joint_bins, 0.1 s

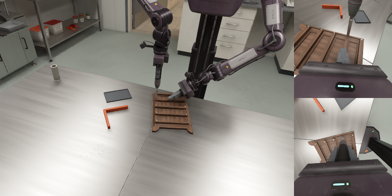R joints 90 41 -119 106 -62 -8 53, 415 -188 946, -1 -1 -100, -99 -16 1, 31. L joints 33 22 -101 75 12 -7 -135, 388 -106 795, 40 -72 -56, -87 -49 0, 0. Torso joints 874. Base. Camera 1320 39 1490, -76 -23 -60, -32 95 4

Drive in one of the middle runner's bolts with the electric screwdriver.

131 127 125 129 130 129 129 0 127 127 128 125 129 130 128 0 131 128 128 128
